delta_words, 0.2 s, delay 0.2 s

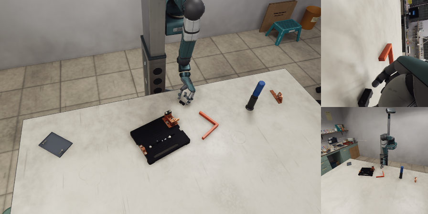R 142 1023 920, -42 80 -43, 72 0 -70, 29, tips 15 16 124, 15 78 126, 7 43 74. Base. Camera 1047, 0 76 65, 100 0 0

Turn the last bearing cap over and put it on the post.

R left 3 down 12 near 4 tipaway 0 close 1t500500500i500501500m500500500
